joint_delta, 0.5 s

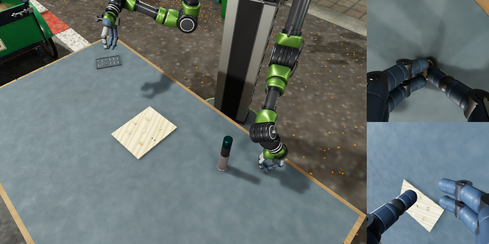R joints 68 1 112 70 -86 115, 402 -542 258, 55 8 -83, -82 -15 -55, 25, tips 0 -21 145, 12 20 147, -12 20 147. L joints 5 20 60 -40 -88 -77, 555 334 19, 0 1 -100, -24 97 1, 0, tips 0 8 144, 12 -7 146, -12 -8 145. Torso joints 698. Base. Camera 1194 251 992, -56 -28 -78, -44 90 0

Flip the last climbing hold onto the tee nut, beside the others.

R500500500500500500501t500500500i500501500m500500500 L504459617523459499500t500494497i500505498m500504498 B500500500
